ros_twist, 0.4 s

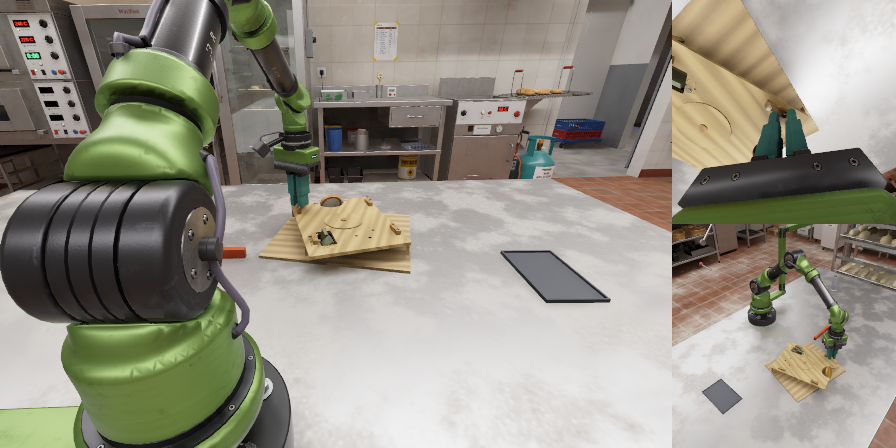R 506 -56 58, 0 0 -100, 58 81 0, 11. Camera -174 -122 314, 90 -2 -43, -3 -100 -1

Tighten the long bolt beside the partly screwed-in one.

twist: {linear: {x: 0.003, y: 0.010, z: -0.001}, angular: {x: -0.02, y: 0.00, z: 1.43}}
gripper: {position: 0.011}
